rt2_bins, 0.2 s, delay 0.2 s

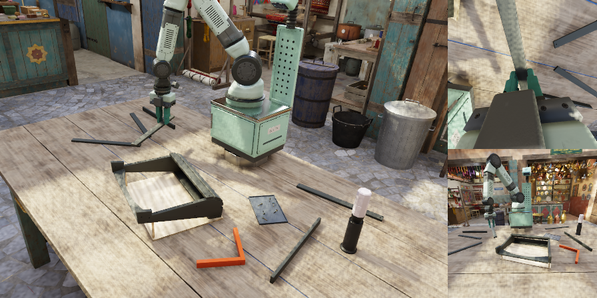R 234 -268 140, 0 -1 -100, 44 -90 1, 23. Camera 998 838 713, -63 -62 -47, -71 70 5

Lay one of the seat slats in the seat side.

0 148 156 131 127 128 153 228
